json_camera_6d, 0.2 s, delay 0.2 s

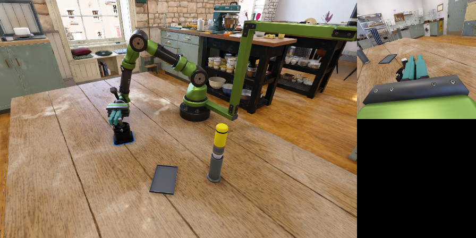R -273 9 749, 7 53 -85, -100 2 -6, 8. Camera 494, 1 -85 -52
{"arm": {"position": [-0.273, 0.009, 0.749], "rotation": [0.014, -0.848, -0.529, -0.998, 0.024, -0.065], "gripper": 0.008}}

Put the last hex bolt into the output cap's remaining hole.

{"arm": {"position": [-0.273, 0.014, 0.752], "rotation": [0.014, -0.848, -0.530, -0.998, 0.024, -0.065], "gripper": 0.000}}
